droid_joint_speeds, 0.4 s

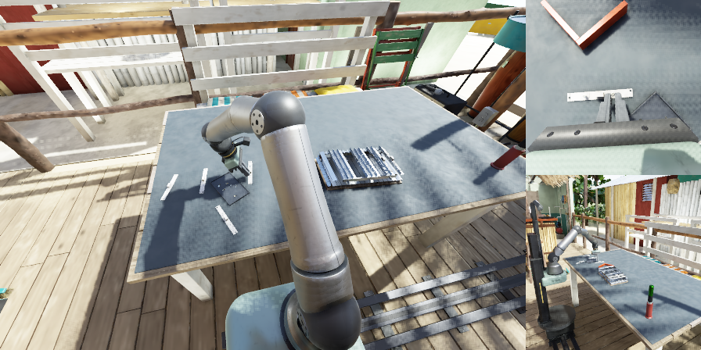R joints -6 42 19 89 -38 71 -39, 567 88 34, -8 -45 -89, -99 16 0, 6. Torso joints 380. Base. Camera 10 134 630, 66 -14 -74, -20 -98 0

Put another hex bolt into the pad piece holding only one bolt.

[-0.01, 0.03, -0.01, 0.00, -0.01, 0.00, 0.01, 0.97, 0.000, 0.000, 0.000, 0.000]
